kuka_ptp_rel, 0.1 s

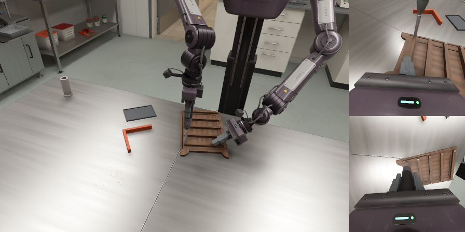R joints 86 13 -118 56 -64 12 38, 585 -134 947, 0 -1 -100, -99 -16 1, 31. L joints 43 19 -95 50 0 15 -128, 548 -15 795, 41 -72 -56, -87 -49 0, 0. Torso joints 877. Base. Camera 1320 39 1490, -76 -23 -60, -32 95 4

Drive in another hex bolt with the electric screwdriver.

R: PTP_REL {A1 -0.10, A2 0.00, A3 -0.06, A4 -0.17, A5 0.09, A6 0.03, A7 -0.13}
R: GRIP(0.0)
